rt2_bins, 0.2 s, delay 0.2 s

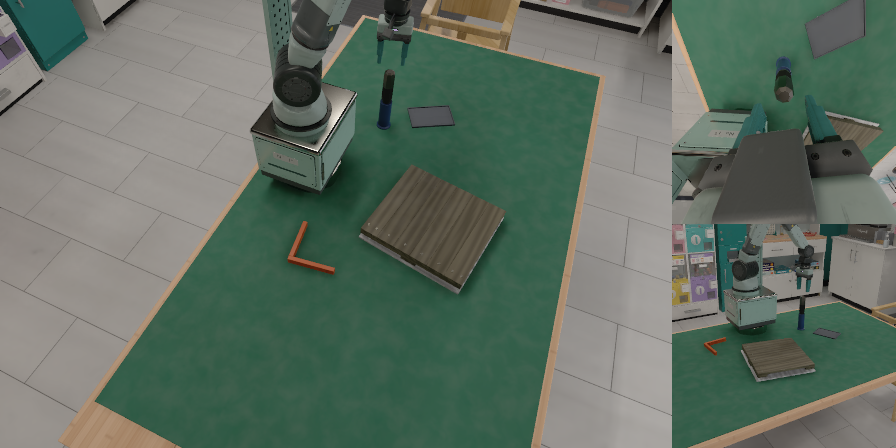R 142 277 263, 0 -1 -100, 96 27 0, 58. Camera 463 -848 1108, -23 51 -83, 91 41 0

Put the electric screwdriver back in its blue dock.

1 128 128 128 128 128 128 98
